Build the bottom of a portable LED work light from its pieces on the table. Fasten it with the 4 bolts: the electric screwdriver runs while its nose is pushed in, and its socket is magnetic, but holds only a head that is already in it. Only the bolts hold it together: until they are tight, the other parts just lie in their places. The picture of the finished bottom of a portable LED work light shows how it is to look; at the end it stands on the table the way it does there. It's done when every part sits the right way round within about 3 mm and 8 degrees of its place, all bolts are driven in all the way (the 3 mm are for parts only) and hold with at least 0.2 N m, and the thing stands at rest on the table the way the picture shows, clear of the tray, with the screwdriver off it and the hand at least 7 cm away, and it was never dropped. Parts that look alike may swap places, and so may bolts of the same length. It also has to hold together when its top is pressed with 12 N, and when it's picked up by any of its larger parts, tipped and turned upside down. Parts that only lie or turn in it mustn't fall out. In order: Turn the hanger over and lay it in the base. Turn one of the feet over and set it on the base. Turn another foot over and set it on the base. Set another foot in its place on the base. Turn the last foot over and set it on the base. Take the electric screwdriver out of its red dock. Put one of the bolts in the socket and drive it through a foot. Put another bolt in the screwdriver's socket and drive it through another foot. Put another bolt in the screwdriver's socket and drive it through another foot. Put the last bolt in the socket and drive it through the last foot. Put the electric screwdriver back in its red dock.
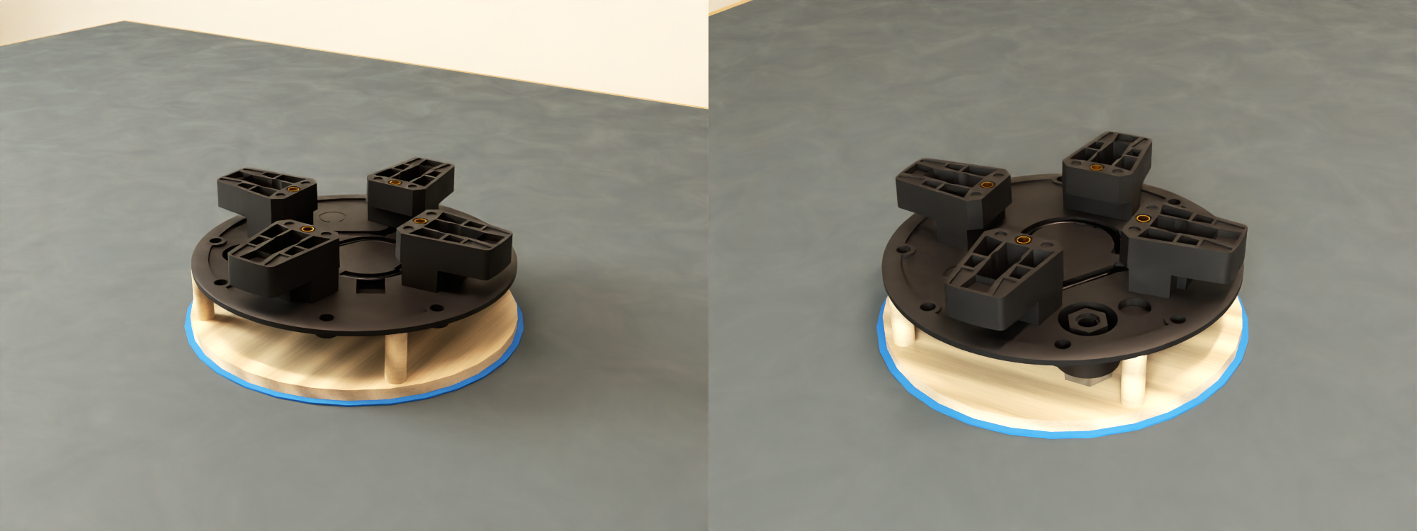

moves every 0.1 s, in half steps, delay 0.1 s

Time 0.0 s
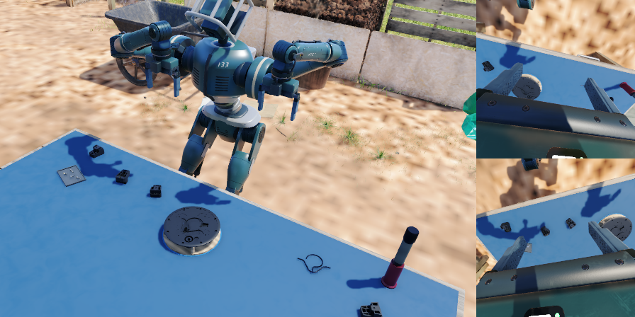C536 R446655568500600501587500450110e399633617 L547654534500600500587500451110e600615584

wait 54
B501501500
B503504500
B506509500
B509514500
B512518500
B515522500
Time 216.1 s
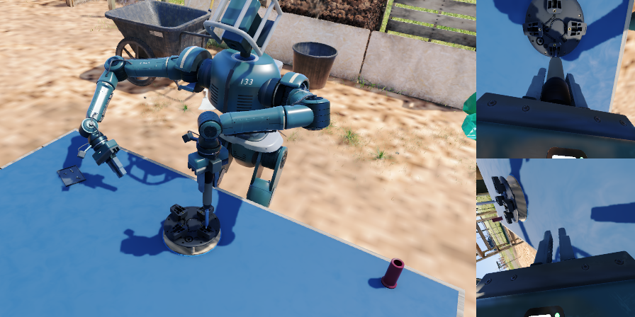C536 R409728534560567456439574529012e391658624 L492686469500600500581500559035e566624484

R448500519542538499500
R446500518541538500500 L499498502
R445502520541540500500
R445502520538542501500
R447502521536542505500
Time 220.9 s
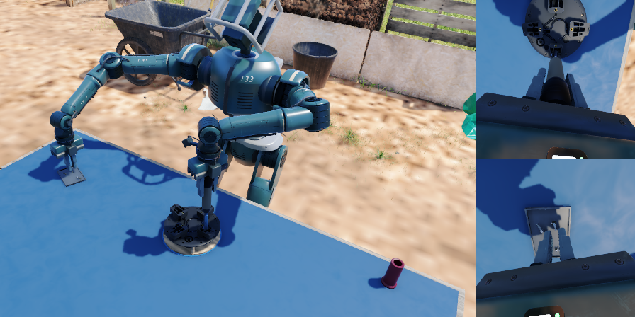C536 R353739556499600500567500574012e390650613 L492689468499600500581500559035e565625483

L500498500
L500496500
hold
hold
hold
hold
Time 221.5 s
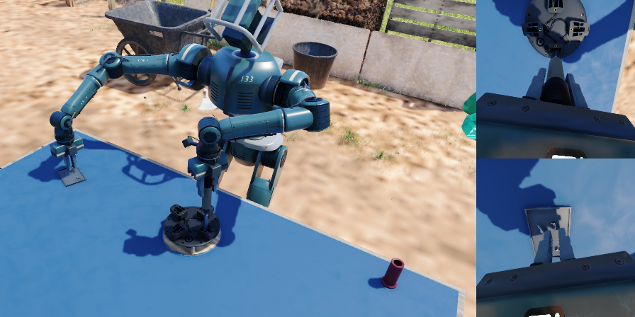C536 R353739556499600500567500574012e390650613 L492689468500600500581500559035e565625483

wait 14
L500500500
L500502500
L500504500
L498506499
L500508500
L500506500
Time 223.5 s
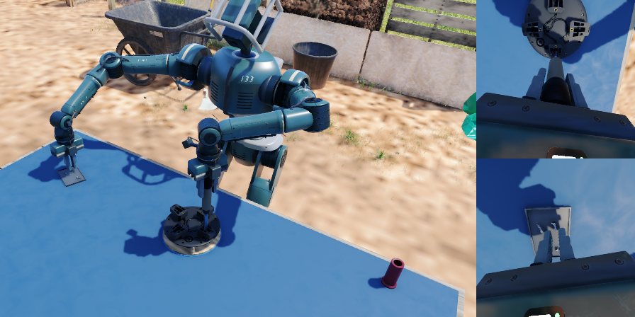C536 R353739556499600500567500574012e390650613 L492690468500600500581500559035e565625483

L500504500
L500504500
L500506500
L500504500
L500504500
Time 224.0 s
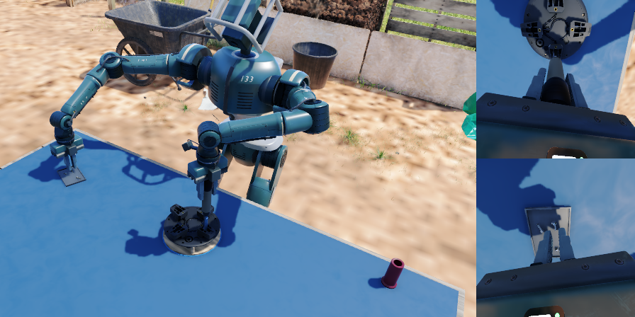C536 R353739556499600500567500574012e390650613 L492692468500600500581500559035e565626483

L500504500
L500506500
L500506500
L500498500
hold
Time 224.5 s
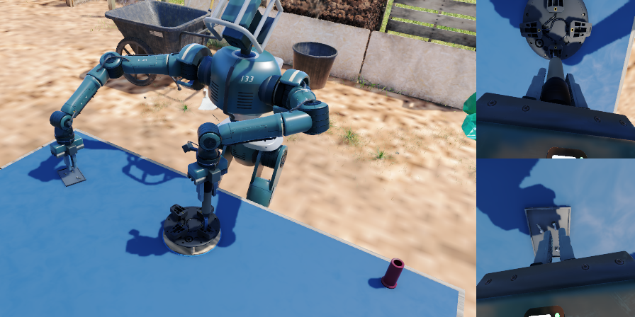C536 R353739556499600500567500574012e390650613 L492693468500600500581500559035e565627482

hold
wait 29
L498502499
L498506499
L500510500
L500512500
